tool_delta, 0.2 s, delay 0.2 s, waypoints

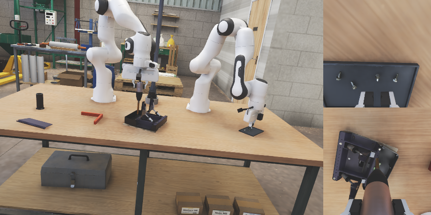R -91 292 1294, 0 100 -1, -100 0 3, 37. L 620 488 1399, 0 100 0, 70 0 71, 9. Camera 527, 3 30 95, 99 -10 0

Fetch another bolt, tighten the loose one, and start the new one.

R501500508500500500490 L500500500501500500501
